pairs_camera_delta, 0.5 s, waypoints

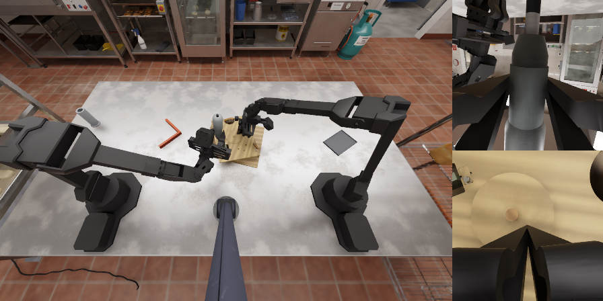R 64 -87 743, -34 44 83, 9 -86 50, 0. L -27 -75 572, 34 -75 57, -94 -31 15, 29. Head 0 60. Camera 1412, 0 -50 -87

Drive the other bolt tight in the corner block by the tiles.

R: position x=+0 y=+0 z=+0 | L: position x=+0 y=+2 z=+3 grip=-10
